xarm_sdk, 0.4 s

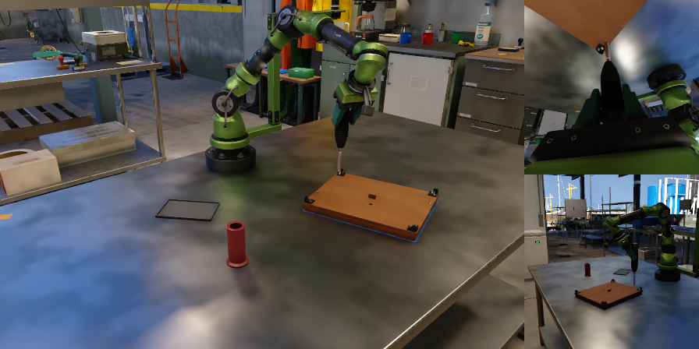R 359 134 207, -51 21 -83, -37 -93 -1, 39. Camera 1079 -730 534, -71 57 -40, 63 78 -2
arm.set_servo_cartesian([359.5, 134.2, 207.2, -179.6, 33.4, -21.5])
arm.set_gripper_position(350)

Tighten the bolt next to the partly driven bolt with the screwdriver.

arm.set_servo_cartesian([361.8, 135.8, 207.5, -179.4, 35.2, -21.4])
arm.set_gripper_position(272)
